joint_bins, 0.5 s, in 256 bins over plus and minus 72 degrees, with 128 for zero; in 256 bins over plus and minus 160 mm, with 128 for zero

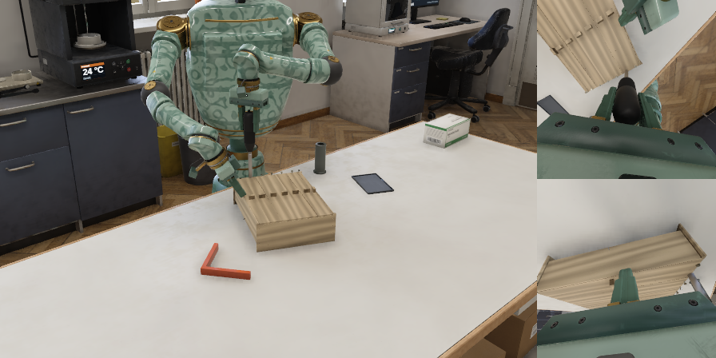R joints 66 17 -71 52 114 -80 -49, 568 -75 101, -4 51 -86, -100 -9 -1, 0. L joints 79 5 -73 88 121 -132 92, 440 -29 262, 0 0 -100, -58 -81 0, 35. Torso joints 367. Base. Camera 2092 -255 834, -90 16 -41, 17 99 0

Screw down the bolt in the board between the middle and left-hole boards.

128 128 128 129 128 128 128 1 131 128 129 128 133 125 131 1 128 128 128 128
